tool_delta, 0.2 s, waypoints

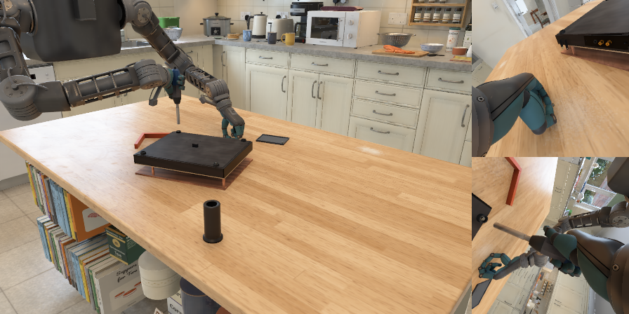R -162 293 1353, 83 32 46, -49 3 87, 0, tips 65 96 78, 21 32 75, 5 29 62, -11 31 64. L -21 529 1435, -7 99 -12, -78 2 63, 0, tips 18 -39 103, 19 -54 105, 7 -43 71, -10 -40 63. Base. Camera 521, 0 38 92, 100 1 0

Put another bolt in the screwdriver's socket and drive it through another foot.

R500500500500501500500t499499502i500500495m500503496r500502496 L500500503t500498499i500502499m500500497r500500497 B500500500
